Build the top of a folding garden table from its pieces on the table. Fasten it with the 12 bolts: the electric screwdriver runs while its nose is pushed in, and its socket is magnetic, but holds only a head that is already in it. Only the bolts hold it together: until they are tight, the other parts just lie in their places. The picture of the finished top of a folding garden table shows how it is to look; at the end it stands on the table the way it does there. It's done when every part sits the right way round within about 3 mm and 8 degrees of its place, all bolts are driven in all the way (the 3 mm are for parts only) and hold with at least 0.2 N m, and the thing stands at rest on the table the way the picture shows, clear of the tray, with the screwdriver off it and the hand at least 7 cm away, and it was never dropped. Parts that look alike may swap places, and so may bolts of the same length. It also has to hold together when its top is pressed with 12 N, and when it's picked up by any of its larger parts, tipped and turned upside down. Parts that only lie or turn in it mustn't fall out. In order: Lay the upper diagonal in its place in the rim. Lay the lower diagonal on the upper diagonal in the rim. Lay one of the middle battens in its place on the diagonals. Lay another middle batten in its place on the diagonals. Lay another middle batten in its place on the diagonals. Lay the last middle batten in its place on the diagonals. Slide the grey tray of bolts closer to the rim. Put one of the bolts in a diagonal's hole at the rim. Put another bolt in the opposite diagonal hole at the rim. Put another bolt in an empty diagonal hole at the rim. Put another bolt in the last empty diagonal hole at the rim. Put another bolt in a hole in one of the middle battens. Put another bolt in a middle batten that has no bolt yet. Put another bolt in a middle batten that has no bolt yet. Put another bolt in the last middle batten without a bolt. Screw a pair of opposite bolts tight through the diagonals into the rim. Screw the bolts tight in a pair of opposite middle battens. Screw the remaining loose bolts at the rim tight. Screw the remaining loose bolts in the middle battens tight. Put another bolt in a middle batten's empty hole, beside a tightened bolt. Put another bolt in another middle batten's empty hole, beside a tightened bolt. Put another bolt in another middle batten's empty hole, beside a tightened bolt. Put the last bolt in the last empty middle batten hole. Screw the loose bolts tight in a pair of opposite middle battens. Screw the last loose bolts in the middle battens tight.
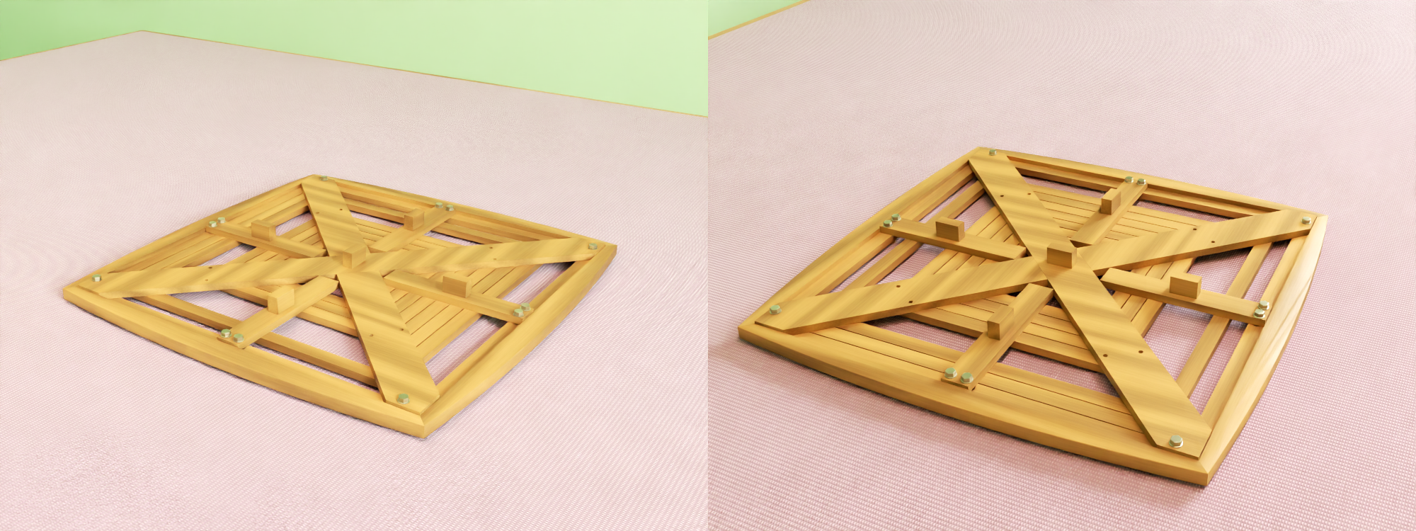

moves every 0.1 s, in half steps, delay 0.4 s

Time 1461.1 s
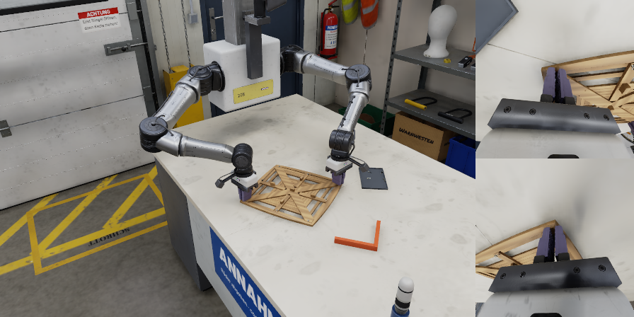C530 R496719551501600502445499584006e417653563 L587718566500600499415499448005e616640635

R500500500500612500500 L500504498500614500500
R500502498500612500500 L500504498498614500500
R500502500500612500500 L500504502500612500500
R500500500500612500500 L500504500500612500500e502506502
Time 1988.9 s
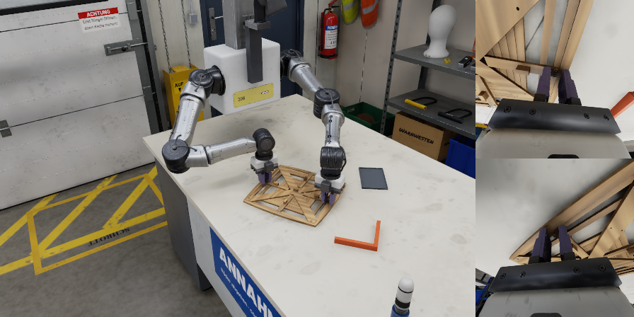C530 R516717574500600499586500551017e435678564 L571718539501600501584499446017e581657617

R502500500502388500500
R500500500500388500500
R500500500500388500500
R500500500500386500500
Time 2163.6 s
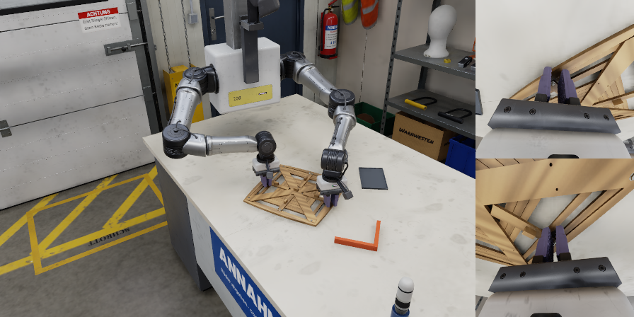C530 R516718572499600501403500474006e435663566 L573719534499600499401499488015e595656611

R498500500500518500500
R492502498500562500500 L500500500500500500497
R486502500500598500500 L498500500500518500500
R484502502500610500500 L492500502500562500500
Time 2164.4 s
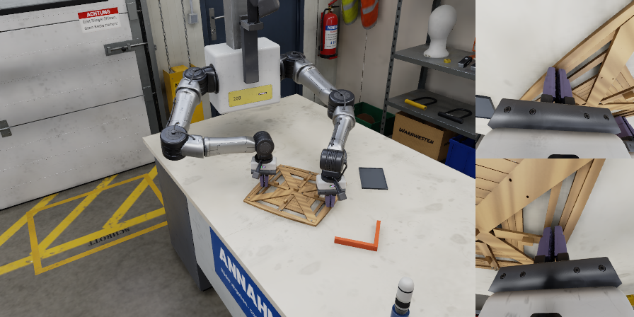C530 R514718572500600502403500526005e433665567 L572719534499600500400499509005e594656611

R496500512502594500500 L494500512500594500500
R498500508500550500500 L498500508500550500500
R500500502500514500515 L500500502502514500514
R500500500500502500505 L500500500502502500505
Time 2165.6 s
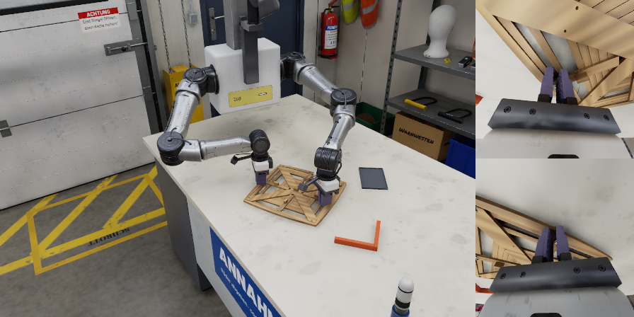C530 R512718575501600500488500599010e429673570 L567719536499600501470499595010e596655612

R506500486500402500500 L504500490500420500500
R510498486500390500500 L506500490500410500500e492498496
R512498488500388500500 L508500492500410500500
R514500492500388500500 L510498494498410500500
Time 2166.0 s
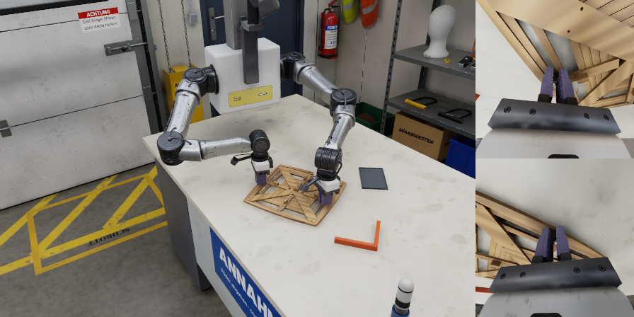C530 R512719575501600501476500597010e429672570 L568719536499600501461499592010e596655612

R516500496500388500500 L510500496500422500500
R516500500500388500500 L506500498500458500500
R512500500500406500500 L500500500500490500496
R506500500500450500500
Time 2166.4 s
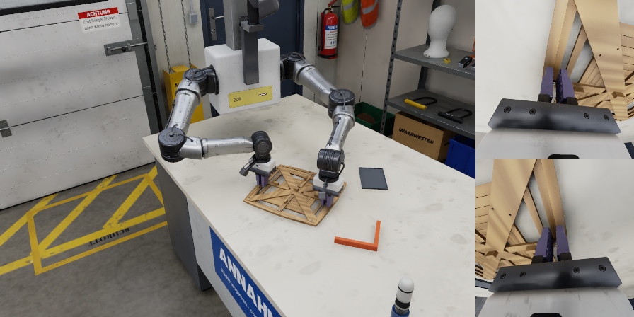C530 R514718573501600501412500547010e431667568 L570719534499600500412499547010e595656611

R502500500500486500500 L500500500500500500500
hold
hold
hold
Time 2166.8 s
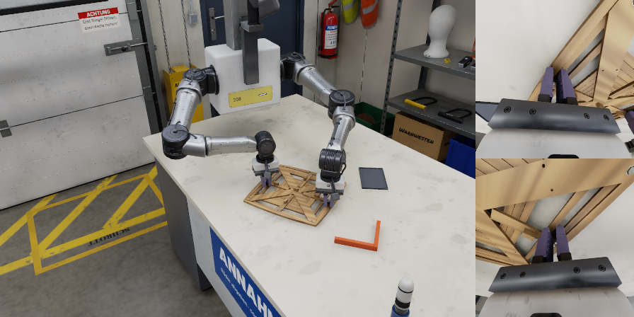C530 R516718572500600501403500476010e435664566 L571719534499600500402499522010e594656611

R500500500500500500496
hold
hold
hold
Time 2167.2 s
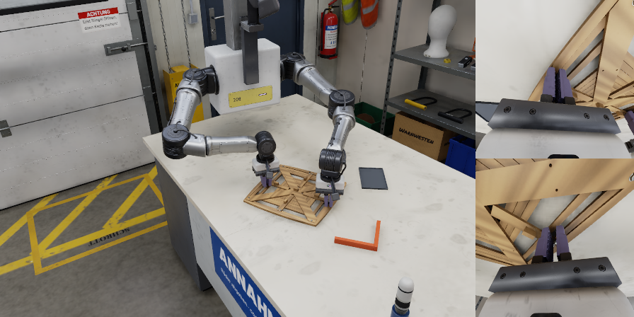C530 R516718572500600501404500474010e435663566 L571719534499600500402499521005e594656611

hold
hold
L498500500500514500500
L494500502500550500500e500494500
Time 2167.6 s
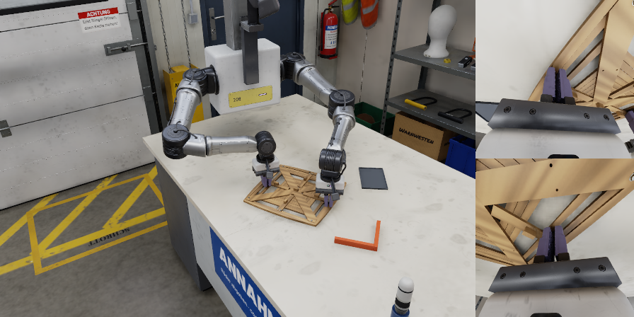C530 R516718572500600501404500474005e435663566 L571719534499600500402499521005e594656611

R498500500500518500500 L490500504500580500500
R492500500500562500500 L490500506500590500500
R486500500500598500500 L492500508500592500500
R484500504500610500500 L492500510500592500500e510494504
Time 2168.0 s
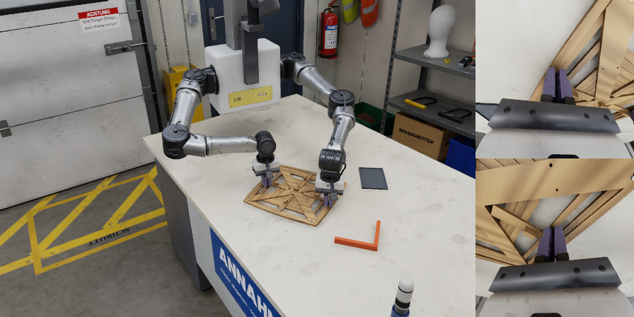C530 R516718572500600501404500474005e435663566 L571719534499600500405499530005e594657611

R484500506500610500500 L496500510500576500500
R486500510500612500500 L498500504500542500500
R490502512500612500500e488516508 L500500502500512500505
R492502514500612500500 L500500500500500500500
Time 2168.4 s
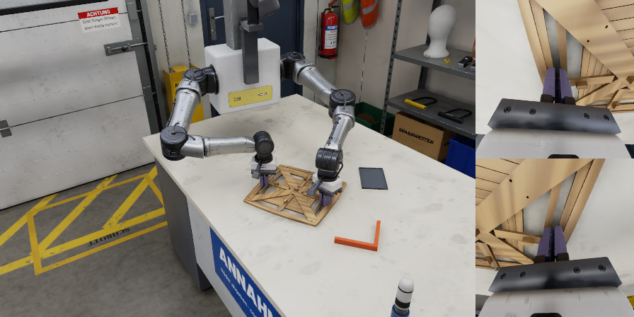C530 R514718572500600501403500526005e433665567 L568719535499600500446499584005e595656611

R494502512502596500500
R498502506500552500500
R500500502500514500515 L502500498500486500500
R500500500500500500505 L504500494500450500500
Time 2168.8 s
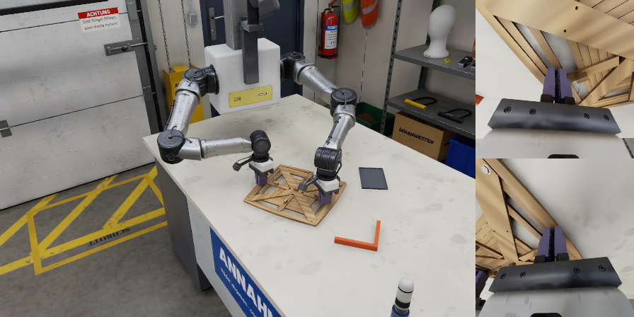C530 R512718574501600500456500590005e430670569 L567719536499600501471499596005e597655612

L506500490500422500500
L506500490500412500500
R502500496500482500500 L508500492500410500506e494496496
R504500490500438500500 L508500494500412500500
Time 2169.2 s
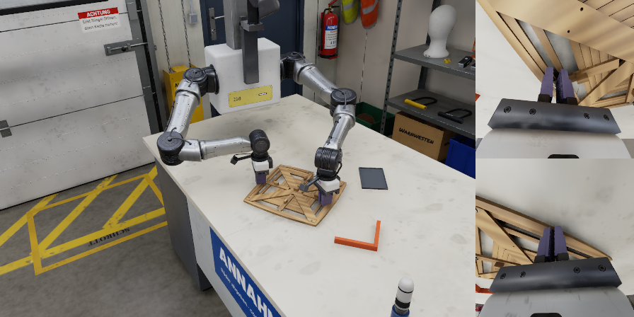C530 R512718576501600501488499599005e429672570 L568719536499600501461499592010e596655612

R506498488500402500500 L510498496500412500500
R510498488500390500500 L512498498500410500500
R512500490500390500506 L510500500500426500500
R514500492500388500500 L506500500500460500500
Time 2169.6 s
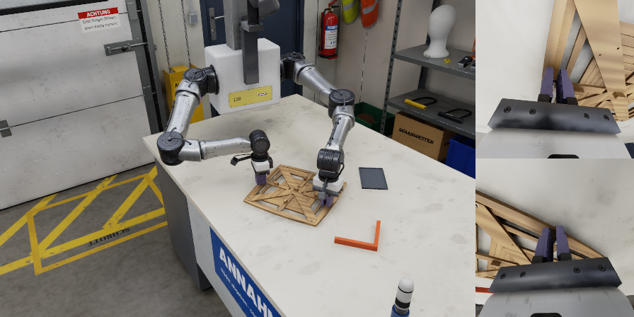C530 R512719575501600501476500597010e430672570 L570719534499600500413499548010e595656611

R516500494500388500500 L502500500
R516500498500388500500
R514498500500406500500
R506498500500448500500
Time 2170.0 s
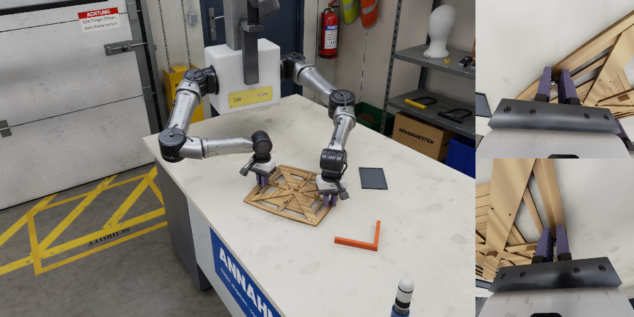C530 R514718573500600501412500548010e432668568 L572719534499600499400499492016e595657611

hold
hold
hold
hold
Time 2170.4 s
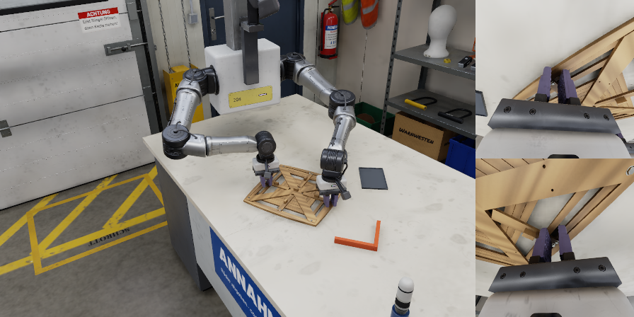C530 R516718572500600501403500476016e435664566 L573719534499600499400499490016e595657611

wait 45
R500500500500504500500 L500500500500502500500
R498502502500522500500 L498500500500516500500e500492498
R494502502500542500500e494502502 L496500500500530500494
R492500502500556500500 L494500500500538500500
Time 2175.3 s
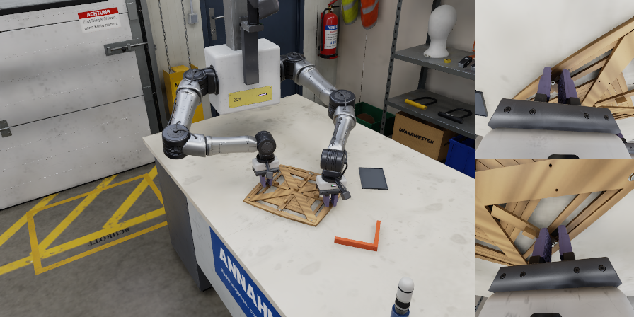C530 R516718572500600501403500474016e435663566 L572719534499600499400499490016e595657611

R490500500500562500494 L494502500500538500490
R490502502500560500500 L498502502500524500500
R492500502500552500490
R496500502500530500500
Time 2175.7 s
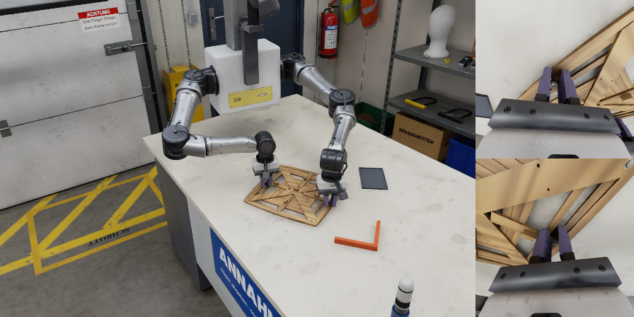C530 R516718573500600501400500490016e435664566 L572719534499600499400499502016e595655611

hold
hold
L498502500500508500500
L494502502500540500500
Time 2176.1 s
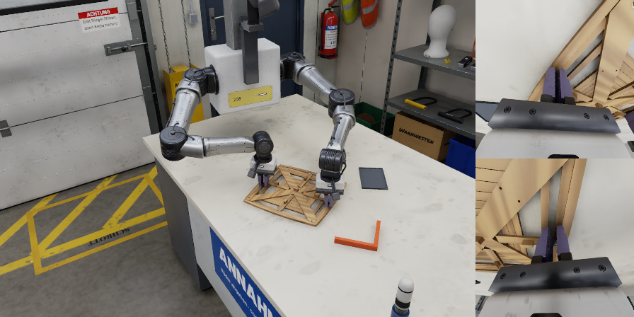C530 R514718573500600501406500534006e433666567 L571719534499600499402499520005e595655611

R500500502500506500500 L490502504500574500500
R496500502500532500500 L490502508500588500500
R494502506500562500500 L492502508500592500500
R492502508500576500500 L494502510500592500500e508496502
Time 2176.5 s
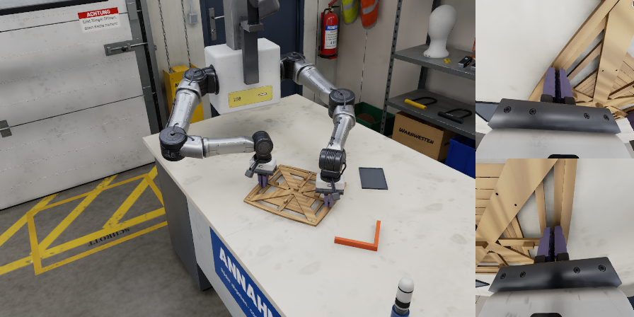C530 R514718573500600501407500538005e432666567 L571719534499600499403499523005e595655611

R494502508500576500500 L496502510500586500500
R496502508500576500500 L498502506500552500500
R496502508500572500500 L500502502500518500514
R498502506500544498500 L502500500500504500505
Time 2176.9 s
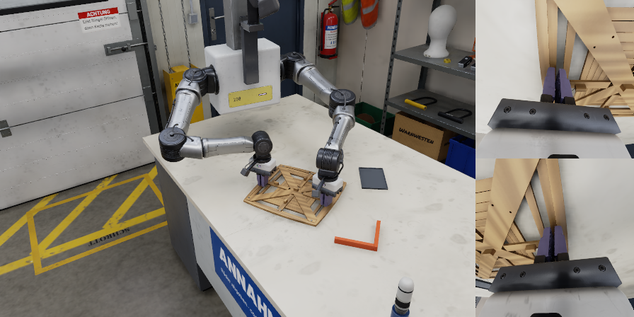C530 R513718573500600501419500559005e432667568 L568719535499600500434499575005e595656611

R500502502500516498500
L502500500500498500500
hold
hold
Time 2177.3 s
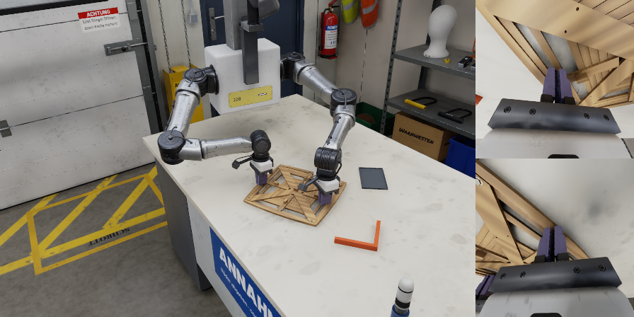C530 R512718575501600501468500595005e430672570 L567719536499600501471499596005e597656612

R502500500500498500515
R502500500500498500505
hold
R502500500500500500500
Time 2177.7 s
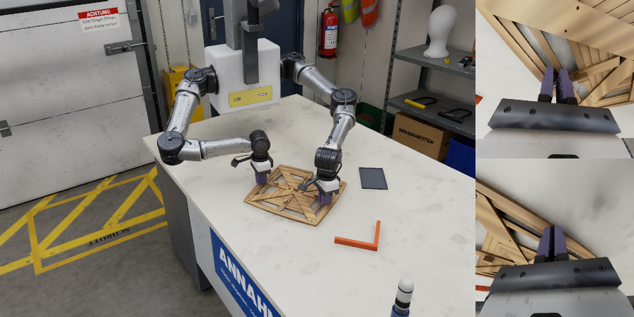C530 R512719575501600501471500596005e430672570 L567719536499600501470499595010e597656612

R500500500 L500500498500494500500
L502500494500462500500
R498500498500494500500 L504500492500426500500
R502500494500462500500 L508500492500412500500e492496496
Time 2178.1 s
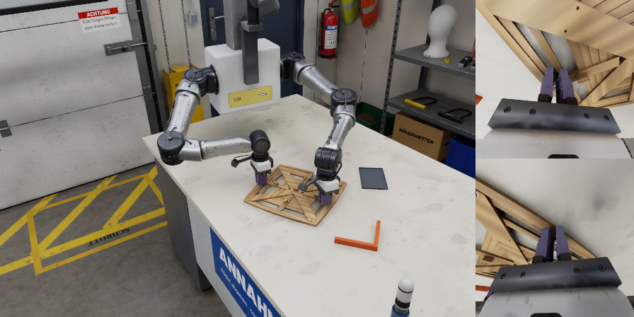C530 R512719575501600501470500596013e430672570 L567719536499600501470499595010e597656612

R506500492500426500500 L508500492500410500500
R508500492500412500500 L510498492500408500500
R508500492500410500500 L510500496500414500500
R510500494500408500500 L506500498500448500500
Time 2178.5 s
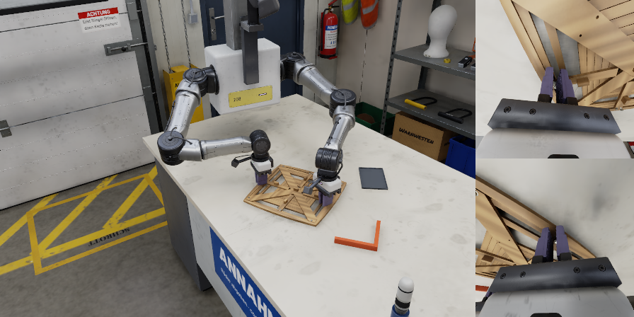C530 R512719575501600501469500595010e430672570 L568719535499600500444499583010e596656611

R512500496500414500500 L502500500500482500496
R508500498500448500500
R502498498
hold
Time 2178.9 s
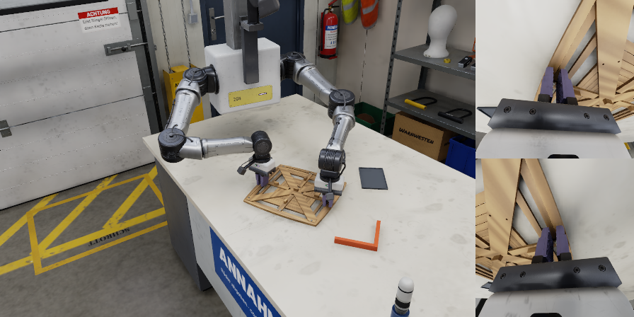C530 R513719573501600501420500560010e431668568 L571719534499600500404499529010e594656611

hold
R500500500500500500500
R500500500500500500496
hold
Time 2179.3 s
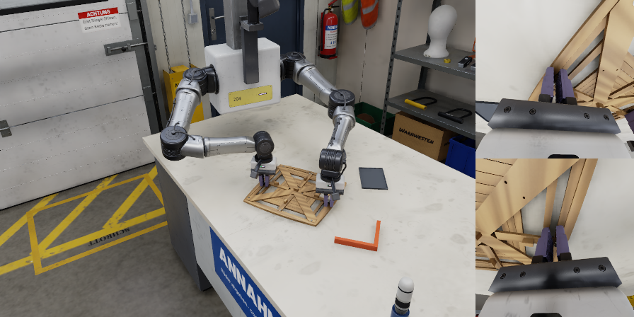C530 R515718573500600501403500522010e433665567 L571719534499600500402499521005e594656611

hold
hold
hold
hold
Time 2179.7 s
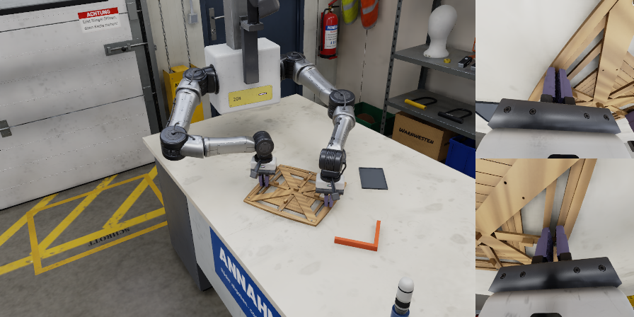C530 R515718573500600501403500522010e433665567 L571719534499600500402499521005e594656611

L498502500500506500500
L496502502500534500500
R500500500500506500500 L492502502500564500500e502494500
R496502502500534500500 L492502504500578500500
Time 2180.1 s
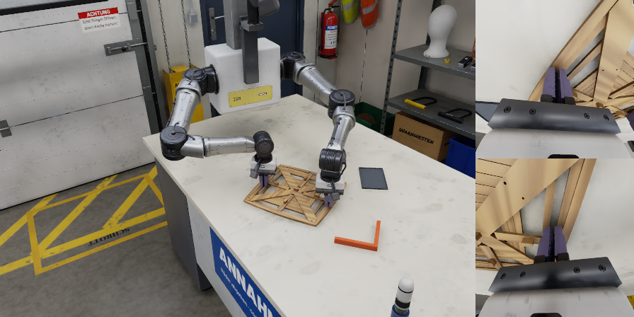C530 R514718573500600501403500523005e433665567 L571719534499600500402499521005e594656611

R492502504500564500500 L492502506500574500500
R492502506500578500500 L496500504500546500500
R492502506500574500500 L498500502500516500515
R496502504500546500500 L500500500500502500505
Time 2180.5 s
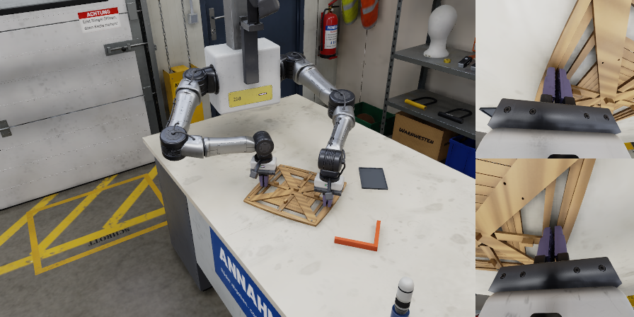C530 R514718573500600501403500524005e433666567 L570719534499600500411499545005e595656611

hold
R500502500500502500500
hold
hold
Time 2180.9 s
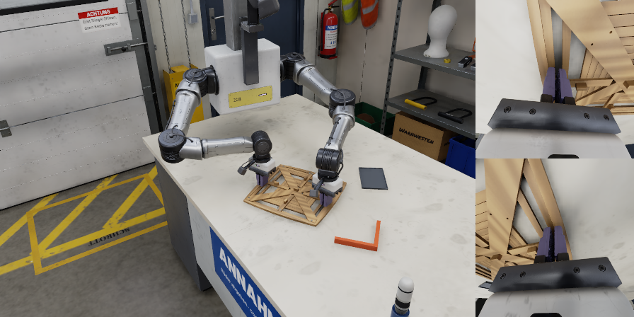C530 R513718574501600501428500570005e431669568 L569719535499600500433499574005e595656611

R500502500500500500514
R500502500500500500505
R500500500
hold
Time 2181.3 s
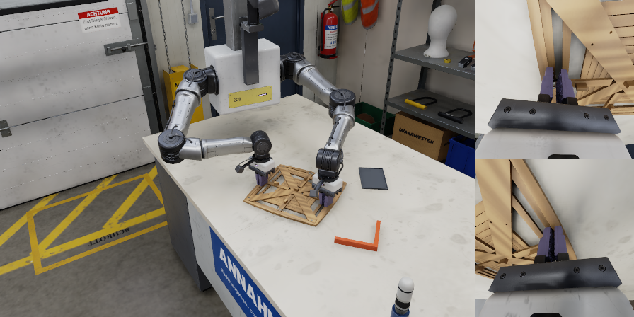C530 R513719574501600501433500574005e431669569 L569719535499600500433499574010e595656611

L500500500500494500500
L504500498500466500500
R502500500500494500500 L508500496500436500506e496498498
R504500498500464500500 L510500494500422500500
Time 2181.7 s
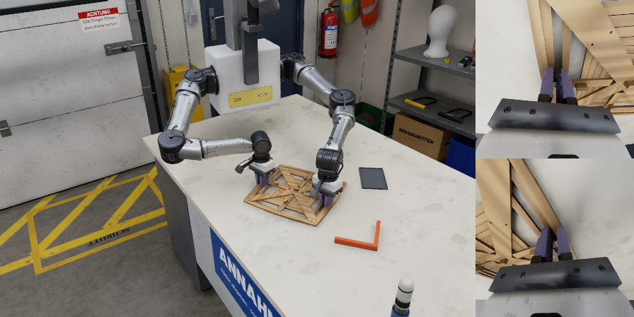C530 R513719574501600501433500575016e431669569 L569719535499600500432499574010e595656611

R506500494500434500506 L510500494500420500500
R508500494500422500500 L510500498500420500500
R510500496500420500500 L510498500500426500500e506496502
R512500498500420500500e514480492 L506500500500454500500
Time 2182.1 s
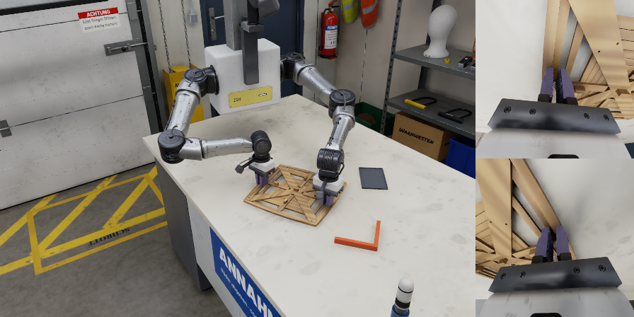C530 R513718574501600501432500573010e431669569 L570719534499600500416499554010e595656611

R512498500500426500500 L502500498498484500500
R506498500500454500500
R500502500500484500500 L500502502
hold
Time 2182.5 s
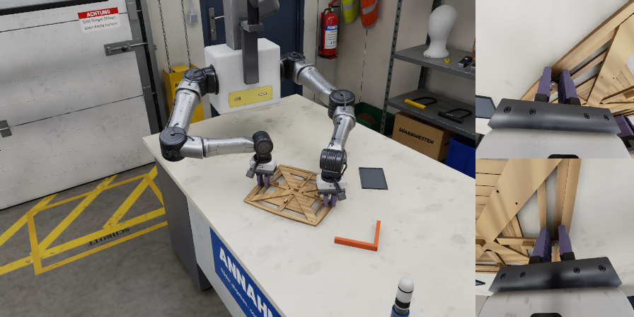C530 R514719573500600501404500527016e433666567 L572719534499600500400499498016e595656611

hold
hold
hold
hold
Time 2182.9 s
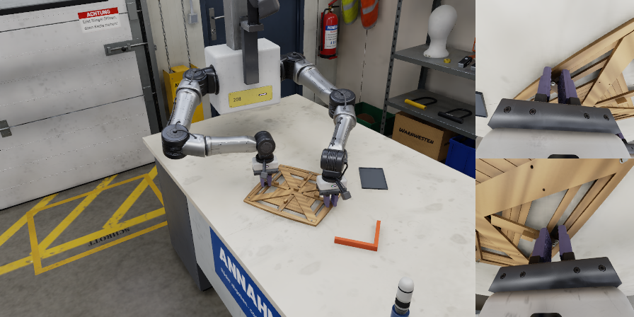C530 R515718573500600501400500491016e435663566 L573719534499600499400499491016e595656611

hold
hold
hold
hold
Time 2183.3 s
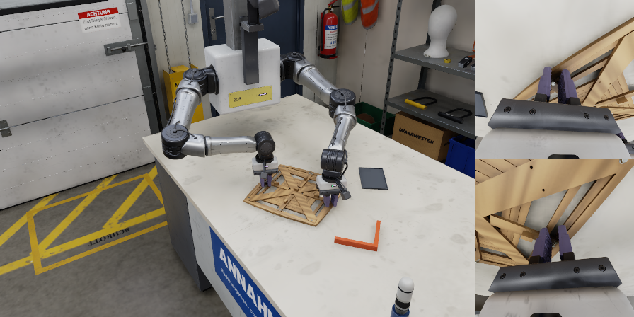C530 R515719572500600501400500491016e435663566 L573719534499600499400499491016e595656611

hold
hold
hold
hold
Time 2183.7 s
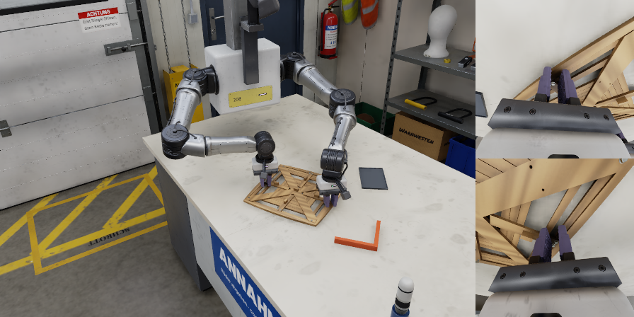C530 R515719573500600501400500491016e435664566 L573719534499600499400499491016e595656611

hold
hold
hold
hold
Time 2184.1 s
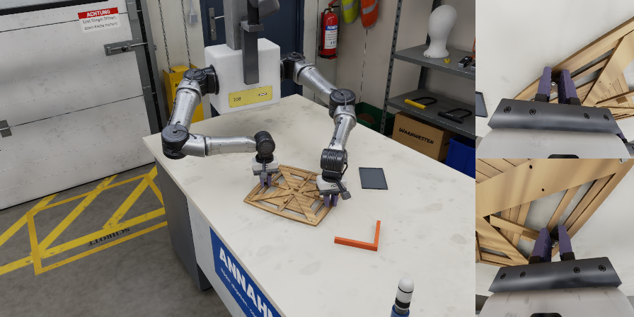C530 R515719573500600501400500491016e435664566 L573719534499600499400499491016e595656611

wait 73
R498500500500516500500 L500500500502500500494
R494500502500542500500 L500498500
R492500504500564500500 L500498500500498500490
R490498504500576500500
R490498504500578500494 L500500500500500500500
R492500502500572500500 L500500500
R494500502500552500490 L498500500500520500500
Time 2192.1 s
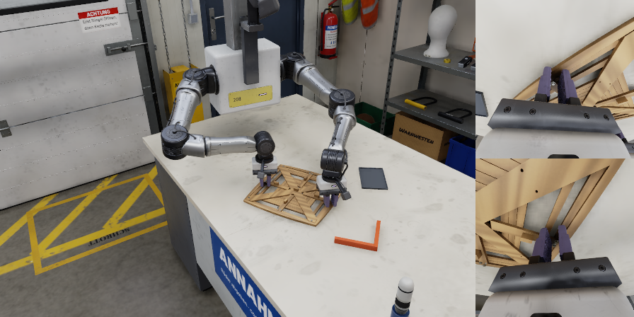C530 R515719573500600501400500506016e434664567 L573719534499600500400499491016e595656611

R496500502500524500500 L492502500500556500500
L490502502500582500500
R500500500 L490502504500588500500
R498500502500516500500 L490502506500588500500e502494500
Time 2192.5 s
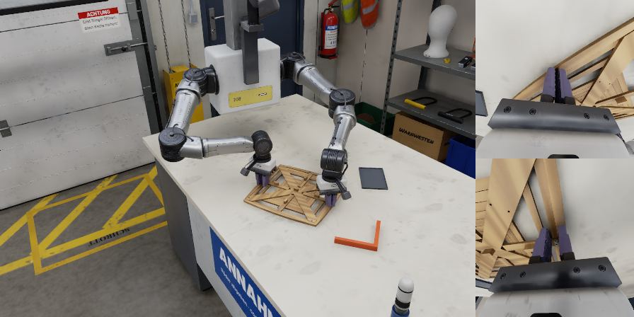C530 R513718574501600501419500559016e432667568 L573719534499600499400499490005e595656611

R496502504500544500500 L492502508500590500500
R496502506500564500500 L492500508500590500500
R496502508500568500500 L494502510500588500500
R496502506500554500500 L496502508500568500500
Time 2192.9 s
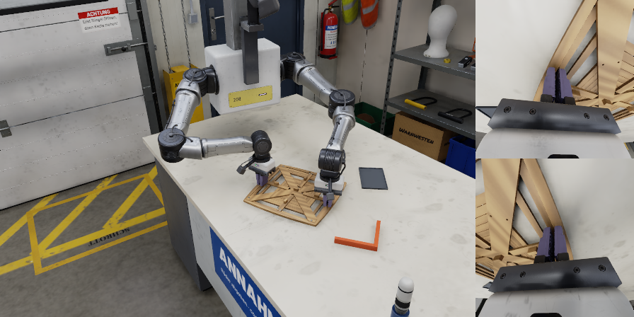C530 R513718574501600501426500567005e431668568 L570719534499600500409499542005e595656611

R498502504500526500500 L500500504500532500500
R500500502500506500514 L502500502500508500515
R500500500500500500505 L502500500500500500505
hold
